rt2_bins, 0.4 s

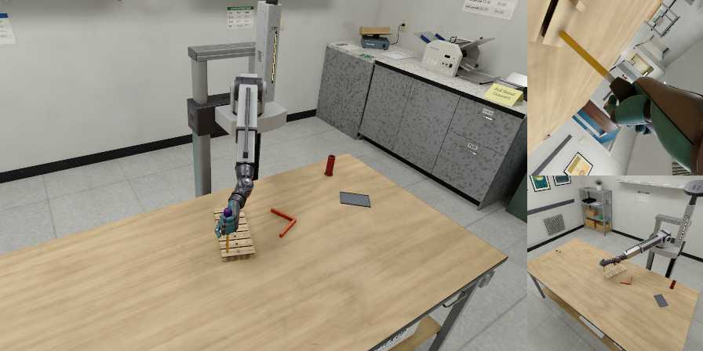R 702 -506 931, 5 -99 -10, 98 7 -20, 0, tips 35 66 101, 19 31 74, 5 29 74, -8 26 68, -20 28 66. Base. Camera 1592 -908 1815, -69 47 -55, 52 85 6

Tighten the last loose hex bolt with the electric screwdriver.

0 128 128 125 128 128 128 255 129 127 129 128 128 128 128 128 128 128 127 129 128 128 128 128 128 128
